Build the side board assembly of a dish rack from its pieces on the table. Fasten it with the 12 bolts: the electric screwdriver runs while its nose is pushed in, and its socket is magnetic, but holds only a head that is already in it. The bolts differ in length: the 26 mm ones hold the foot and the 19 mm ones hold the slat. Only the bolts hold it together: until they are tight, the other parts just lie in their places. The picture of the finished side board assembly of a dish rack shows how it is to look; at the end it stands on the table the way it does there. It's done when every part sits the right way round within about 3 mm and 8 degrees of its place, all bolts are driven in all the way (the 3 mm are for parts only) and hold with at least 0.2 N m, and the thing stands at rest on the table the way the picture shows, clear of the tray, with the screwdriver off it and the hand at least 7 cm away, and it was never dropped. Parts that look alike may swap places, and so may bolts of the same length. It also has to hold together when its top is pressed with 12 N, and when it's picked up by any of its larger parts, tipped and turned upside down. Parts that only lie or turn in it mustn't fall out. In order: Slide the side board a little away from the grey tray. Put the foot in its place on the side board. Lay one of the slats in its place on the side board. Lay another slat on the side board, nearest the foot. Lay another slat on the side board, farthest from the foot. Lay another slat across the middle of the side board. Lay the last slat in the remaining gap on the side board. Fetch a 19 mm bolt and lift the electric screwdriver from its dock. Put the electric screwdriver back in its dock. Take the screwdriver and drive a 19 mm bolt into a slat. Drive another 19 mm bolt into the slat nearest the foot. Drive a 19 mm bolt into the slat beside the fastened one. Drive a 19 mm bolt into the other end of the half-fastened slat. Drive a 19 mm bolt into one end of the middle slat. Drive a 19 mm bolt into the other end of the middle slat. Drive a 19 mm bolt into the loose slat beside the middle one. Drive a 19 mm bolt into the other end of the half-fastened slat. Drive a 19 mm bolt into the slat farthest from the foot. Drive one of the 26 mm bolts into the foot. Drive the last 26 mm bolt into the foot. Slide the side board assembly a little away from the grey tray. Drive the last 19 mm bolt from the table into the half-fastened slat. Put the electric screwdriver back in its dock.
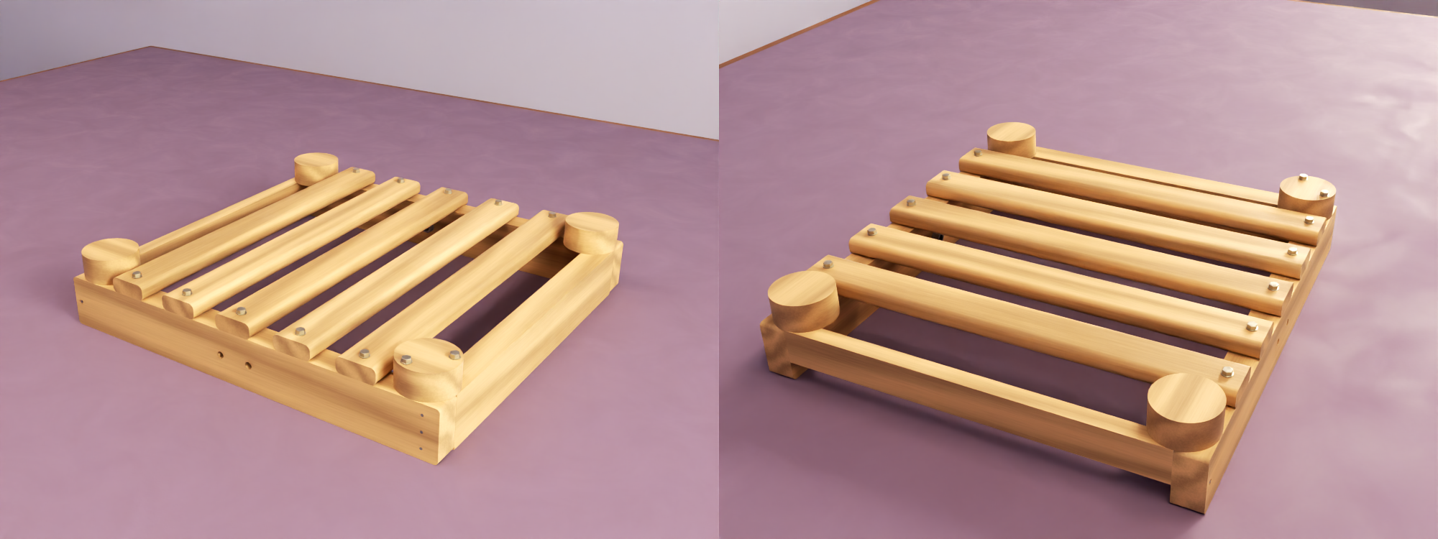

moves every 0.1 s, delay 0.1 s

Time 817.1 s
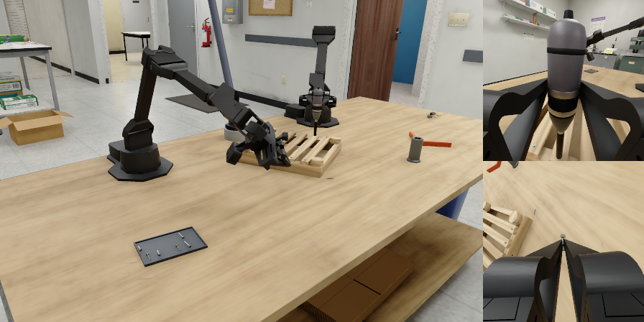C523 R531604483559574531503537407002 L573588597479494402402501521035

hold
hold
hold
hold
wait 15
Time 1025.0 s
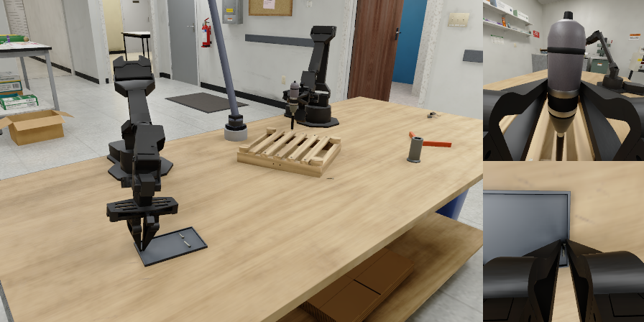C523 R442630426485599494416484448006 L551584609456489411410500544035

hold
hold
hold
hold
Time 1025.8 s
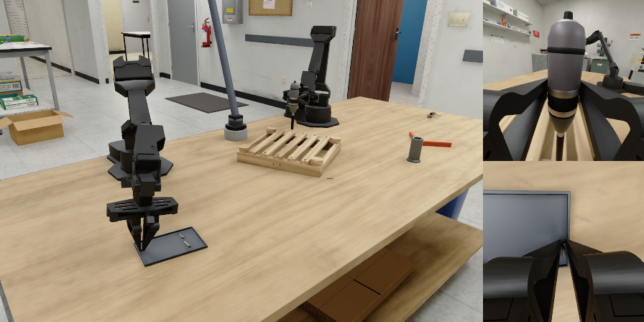C523 R442630426485599494416484448006 L551584609456489411410500544035

hold
hold
hold
hold
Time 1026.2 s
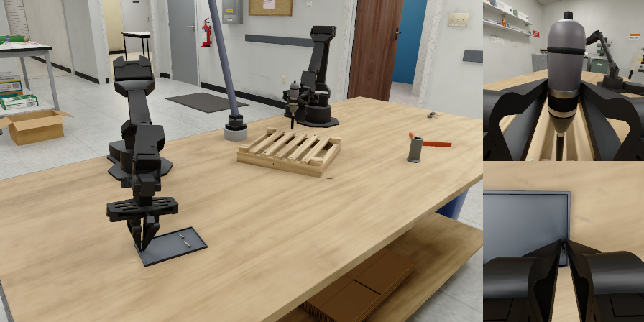C523 R442630426485599494416484448006 L551584609456489411410500544035

hold
hold
hold
hold
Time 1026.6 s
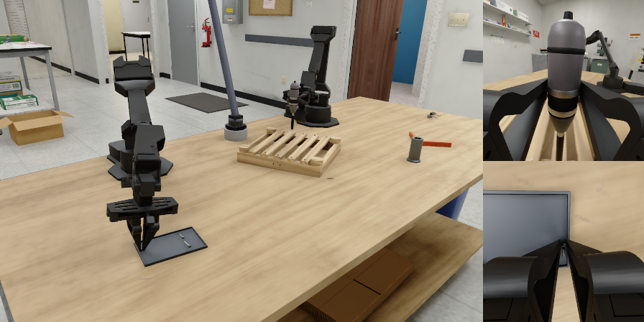C523 R442630426485599494416484448006 L551584609456489411410500544035

hold
hold
hold
R501501499
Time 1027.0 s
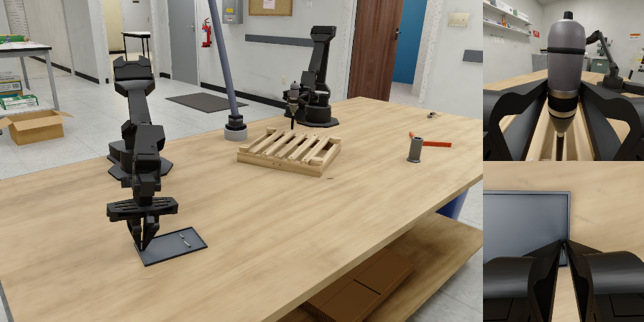C523 R442630426485599494416484448006 L551584609456489411410500544035

hold
hold
hold
hold
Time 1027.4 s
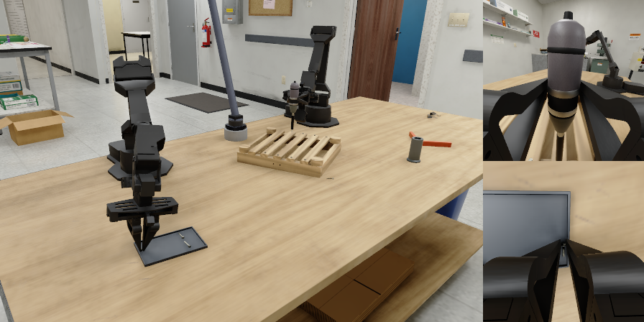C523 R442630426485599494416484448006 L551585609456489411410500544035

hold
hold
hold
hold
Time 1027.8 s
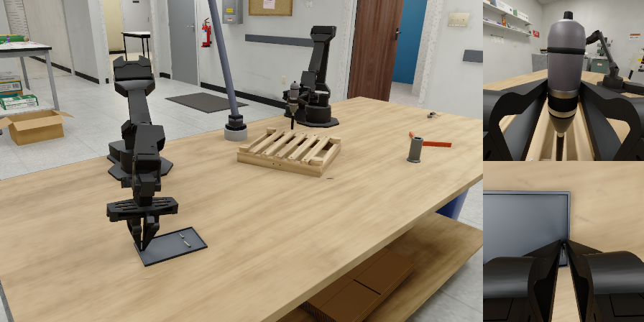C523 R442630426485599494416484448006 L551585609456489411410500544035

hold
hold
hold
hold
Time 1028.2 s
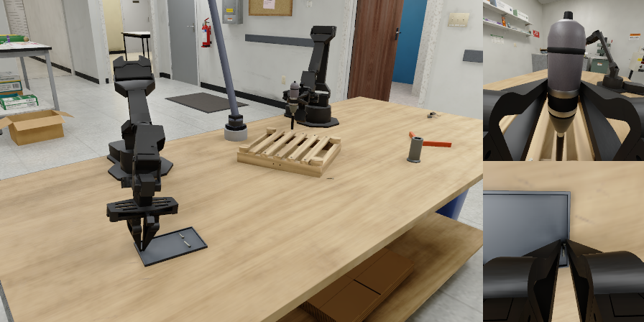C523 R442630426485599494416484448006 L551585609456489411410500544035

hold
hold
hold
hold
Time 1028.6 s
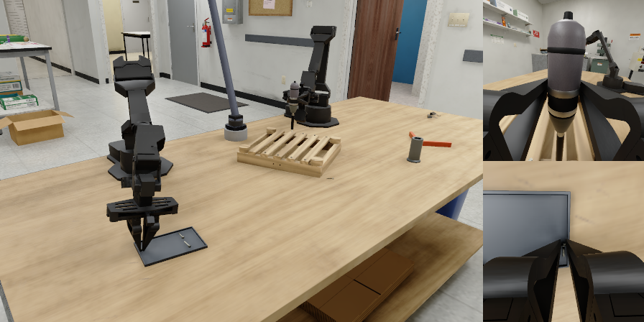C523 R442630426485599494416484448006 L551585609456489411410500544035

hold
hold
hold
hold
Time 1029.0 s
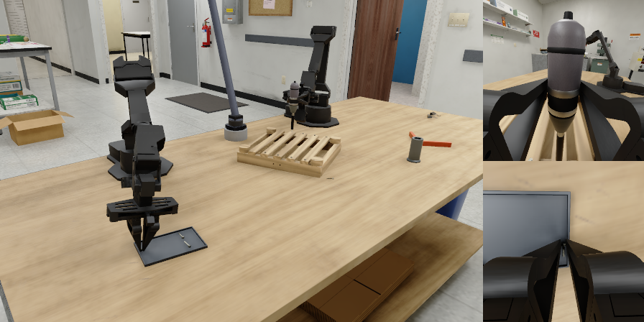C523 R442630426485599494416484448006 L551585609456489411410500544035

hold
hold
hold
hold
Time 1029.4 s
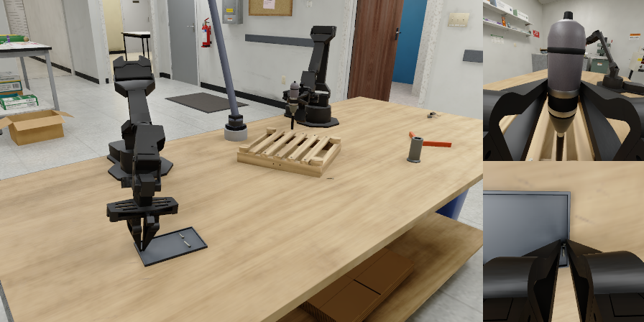C523 R442630426485599494416484448006 L551585609456489411410500544035

R501498499
R502485497497500499500 L499498499
R503474495496500498500 L498499499
R506471497497500495500 L498501499
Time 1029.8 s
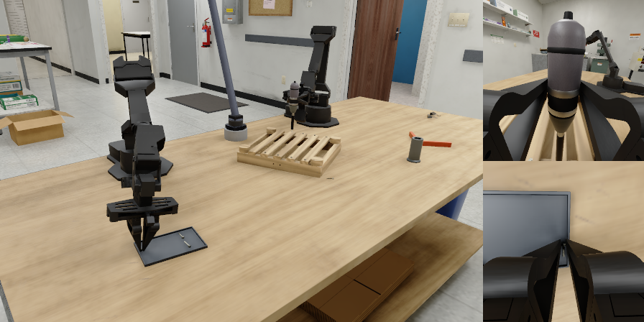C523 R442630426485599494416484448006 L551585609456489411410500544035

R510471499499500491500 L498501499
R514473500500499488500 L498500499498501500500
R515478501500499487500
R513489501501500490500 L499498499
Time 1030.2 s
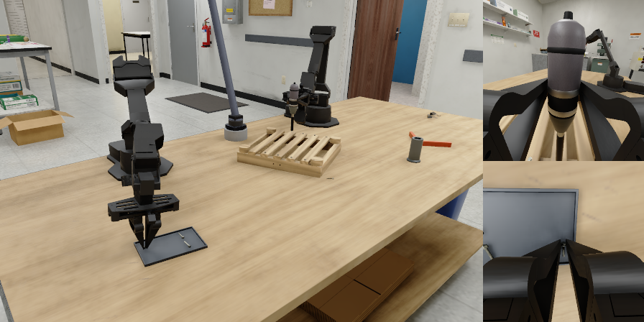C523 R444630428492600499415493447006 L551586609456489411410501545035

R509497501501500493500 L500498498500500501500
R505499500 L500499498
R502500499 L500500498500500500500
hold
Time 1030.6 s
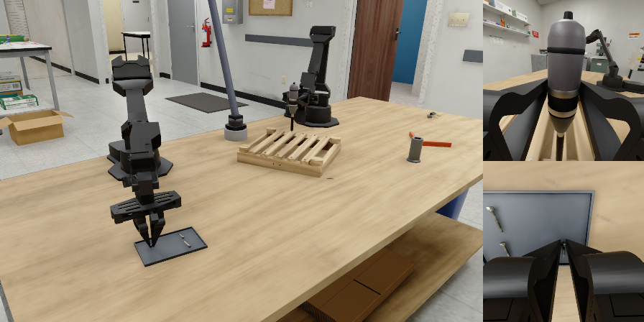C523 R447630429499600501415500447006 L551586609455488411411501545035

R499499499500500499514
R499498499500500500506
hold
hold
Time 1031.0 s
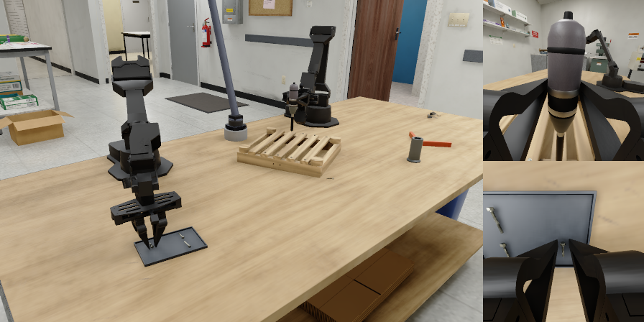C523 R447631429500600502415500447012 L551586609455488411411501545035

hold
hold
R500493497498500499500
R500482496496500499500
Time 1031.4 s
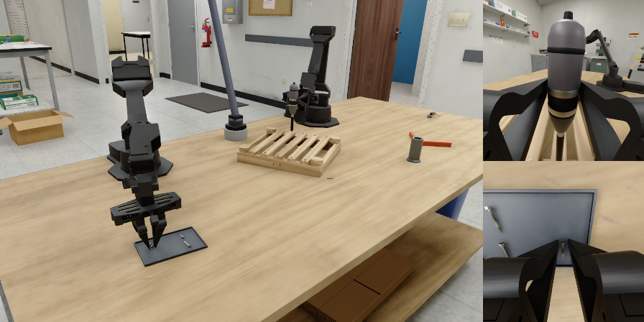C523 R447631429499600502415500447012 L551586609455488411411501545035

R500472495495500498500
R498469497494500498500
R496469500
R495473502
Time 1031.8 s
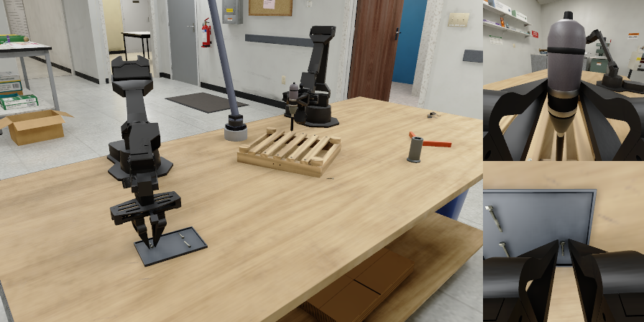C523 R447629429500600501415500447012 L551586609455488411411501545035

R496478503496500499500
R497481501
hold
hold
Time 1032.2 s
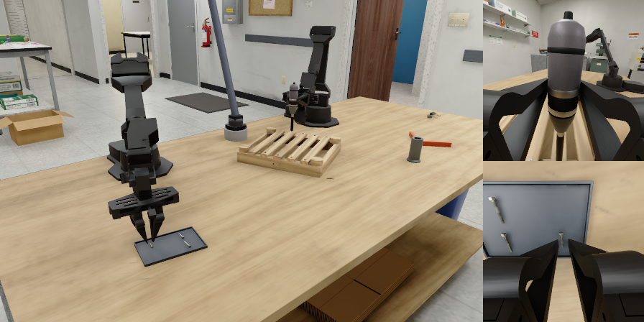C523 R445628431499600502415500447012 L551586609455488411411501545035

hold
hold
hold
hold
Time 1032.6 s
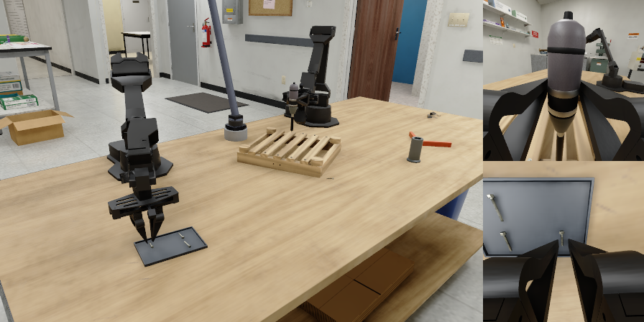C523 R445628431499600502415500447012 L551586609455488411411501545035

hold
hold
hold
hold
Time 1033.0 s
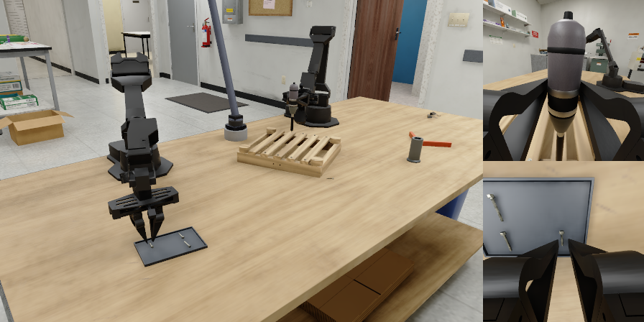C523 R445628431499600502415500447012 L551586609455488411411501545035

hold
hold
hold
hold
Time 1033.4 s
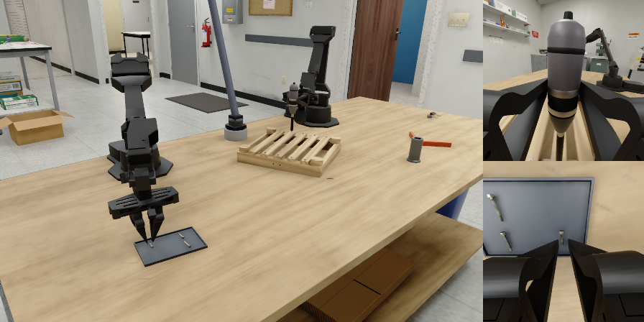C523 R445628431499600502415500447012 L551586609455488411411501545035

hold
hold
hold
hold
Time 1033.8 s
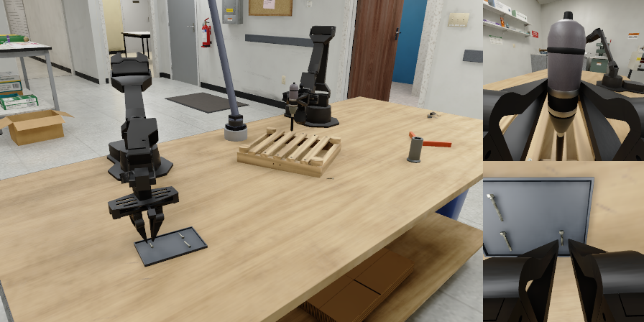C523 R445628431499600502415500447012 L551586609455488411411501545035

hold
hold
hold
hold
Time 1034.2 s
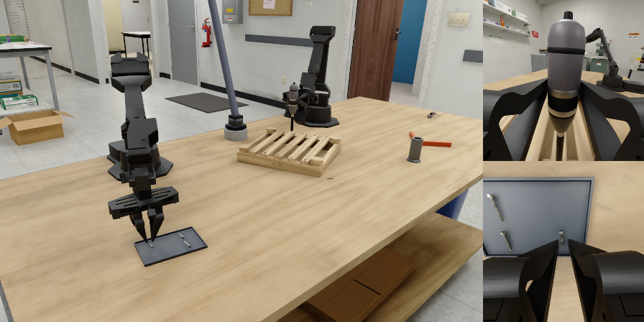C523 R445628431499600502415500447012 L551586609455488411411501545035

hold
hold
hold
hold
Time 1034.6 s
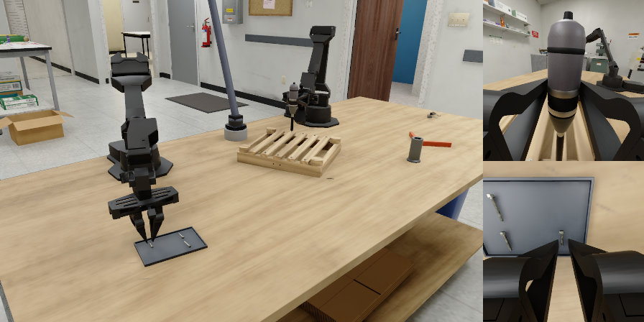C523 R445628431499600502415500447012 L551586609455488411411501545035

hold
hold
hold
hold
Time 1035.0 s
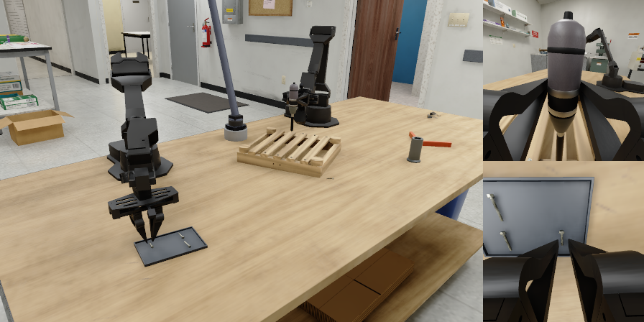C523 R445628431499600502415500447012 L551586609455488411411501545035

hold
hold
hold
hold
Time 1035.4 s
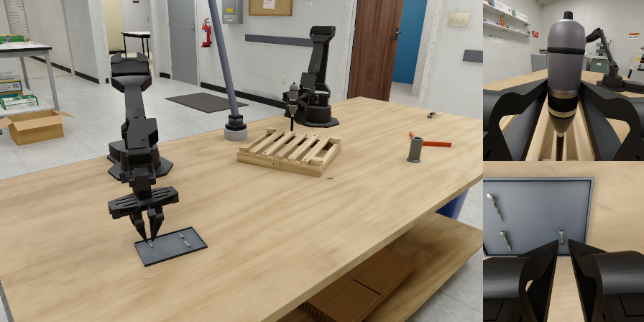C523 R445628431499600502415500447012 L551586609455488411411501545035

hold
hold
hold
hold
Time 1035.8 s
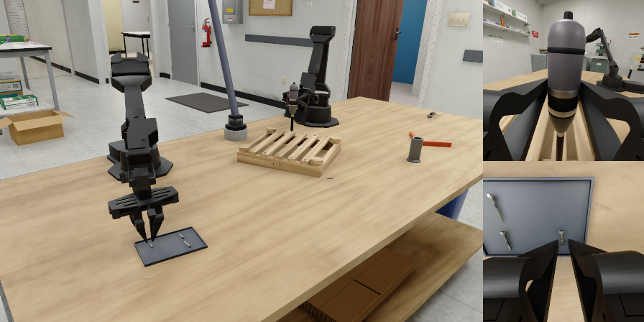C523 R445628431499600502415500447012 L551586609455488411411501545035

hold
hold
hold
hold
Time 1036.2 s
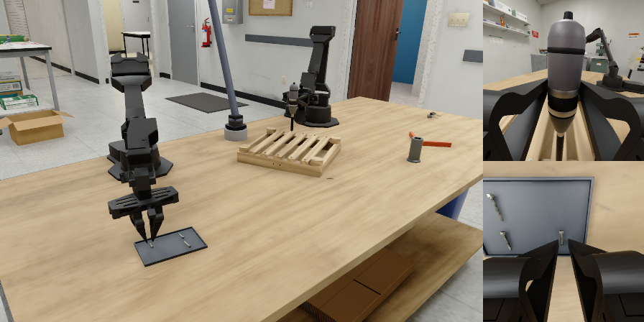C523 R445628431499600502415500447012 L551586609455488411411501545035

hold
hold
hold
hold
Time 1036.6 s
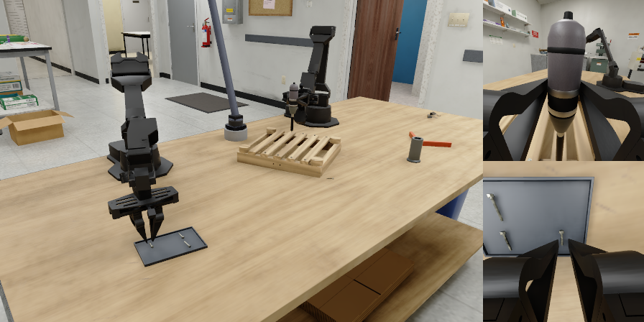C523 R445628431499600502415500447012 L551586609455488411411501545035

hold
hold
hold
hold
